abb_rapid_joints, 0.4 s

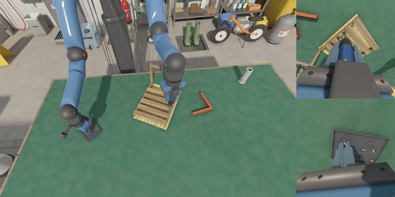R joints 17 27 57 0 -84 -154, 569 -363 35, 0 0 -100, -68 -73 0, 2. L joints -11 41 66 0 -108 7, 645 110 224, -2 1 -100, -6 -100 0, 34. Torso joints 732. Base. Camera 1006 -95 802, -56 14 -81, 33 94 -6
T_ROB_R: MoveAbsJ [16.8,27.0,56.7,-0.2,-83.6,-153.9], vmax, fine, tool0;
T_ROB_R: g_MoveTo 2.2;
T_ROB_L: MoveAbsJ [-10.6,41.0,66.4,0.2,-108.5,7.0], vmax, fine, tool0;
T_ROB_L: g_MoveTo 33.8;
Set_torso [732.3];
Set_base [0.0,0.0,0.0];

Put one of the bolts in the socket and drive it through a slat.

T_ROB_R: MoveAbsJ [16.8,27.0,56.9,-0.2,-83.6,-153.9], vmax, fine, tool0;
T_ROB_R: g_MoveTo 4.6;
T_ROB_L: MoveAbsJ [-10.6,41.8,68.0,0.2,-110.8,7.0], vmax, fine, tool0;
T_ROB_L: g_MoveTo 24.0;
Set_base [-0.1,-0.1,0.0];
